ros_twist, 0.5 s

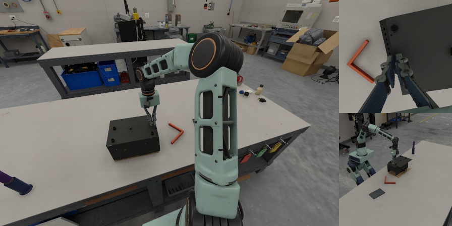R 526 32 182, -9 0 -100, 3 100 0, 5. Base. Camera 0 108 691, 72 -25 -65, -32 -95 0

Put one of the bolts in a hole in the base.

twist: {linear: {x: -0.002, y: -0.001, z: -0.013}, angular: {x: 0.00, y: 0.00, z: 0.00}}
gripper: {position: 0.000}
cmd_vel: {linear: {x: 0.000, y: 0.000}, angular: {z: 0.000}}
